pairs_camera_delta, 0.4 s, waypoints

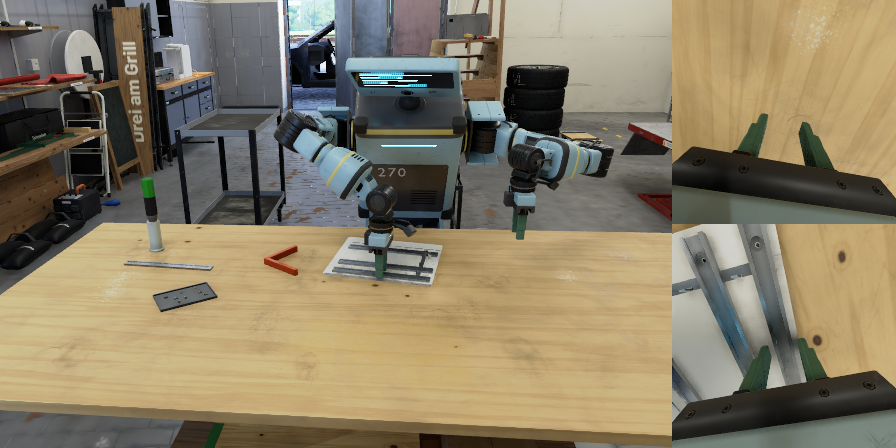R 126 129 1520, 2 94 35, -28 34 -90, 38. L 506 21 1508, 2 94 35, -10 35 -93, 44. Base. Camera 681, -2 -94 -35

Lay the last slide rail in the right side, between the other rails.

R: position x=-30 y=-130 z=-37 rotation rx=+0.3 ry=-0.1 rz=+0.1 grip=+1 | L: position x=+0 y=+0 z=+0 | base forward=+0 left=+0 turn_left=+0.0
